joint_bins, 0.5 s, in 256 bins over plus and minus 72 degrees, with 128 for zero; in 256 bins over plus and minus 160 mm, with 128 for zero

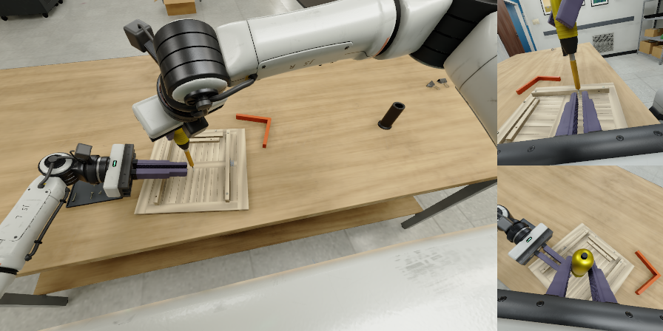R joints 98 15 -93 110 -118 74 -106, 483 68 219, 53 27 -80, 46 -89 0, 32. L joints 27 33 -27 76 -68 77 -87, 478 94 82, 0 -96 -28, -100 1 -1, 9. Torso joints 339. Base. Head -12 55. Camera 141 -15 537, 56 -12 -82, -21 -98 0

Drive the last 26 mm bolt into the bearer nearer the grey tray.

124 116 128 90 133 115 102 0 138 144 125 136 112 137 109 27 128 128 128 128 128 128
